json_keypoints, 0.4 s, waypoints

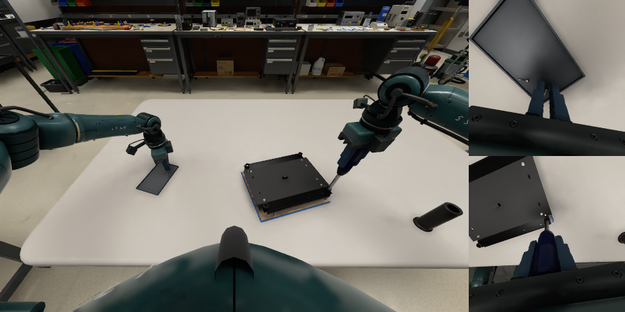R 427 -319 957, 0 0 -100, 17 -99 0, 29. L 567 279 781, 0 -1 -100, 94 35 0, 10. Base. Head 0 45. Camera 110 1 1296, 71 0 -71, 0 -100 0
{"right": {"points": [427.0, -319.7, 1076.7, 423.1, -295.2, 956.8, 431.2, -343.1, 956.6]}, "left": {"points": [566.2, 279.8, 900.7, 580.9, 284.3, 780.7, 552.5, 273.6, 780.7]}, "base": [0.0, 0.0, 0.000], "head": [0.000, 0.786]}

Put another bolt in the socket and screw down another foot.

{"right": {"points": [426.6, -319.0, 1070.7, 424.8, -309.3, 950.6, 428.2, -329.2, 950.7]}, "left": {"points": [567.0, 279.2, 891.2, 581.6, 283.8, 771.2, 553.1, 273.2, 771.2]}, "base": [0.0, -0.8, 0.001], "head": [0.002, 0.786]}
